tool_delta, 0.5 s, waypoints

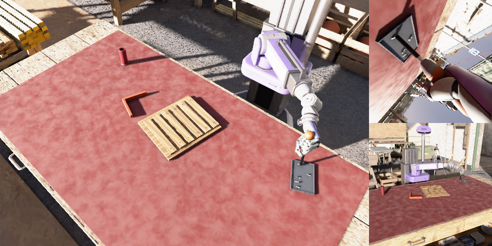R 437 945 623, -80 18 -57, 59 13 -79, 0, tips 36 65 102, 19 31 73, 6 29 74, -8 26 69, -20 27 69. Base. Camera 1092, 0 77 63, 100 0 0

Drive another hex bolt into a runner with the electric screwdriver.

R502477501510501502500t498505497i500499490m500500498r500503483l503500484 B500500500
